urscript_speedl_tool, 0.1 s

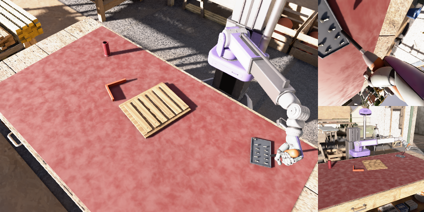R 495 957 467, -76 34 -55, 64 54 -55, 0, tips 36 65 102, 19 31 73, 6 29 74, -8 26 70, -20 27 70. Base. Camera 1092, 0 77 63, 100 0 0

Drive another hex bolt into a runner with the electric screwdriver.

speedl(in_tool([-0.001, -0.005, -0.002, 0.00, 0.00, 0.00]), a=5)
rq_move(255)
set_thumb([0.000, 0.000, 0.000])
set_index([0.000, 0.000, 0.000])
set_middle([0.000, 0.000, 0.000])
set_ring([0.000, 0.000, 0.000])
set_little([0.000, 0.000, 0.000])
set_base([0.000, 0.000, 0.00])
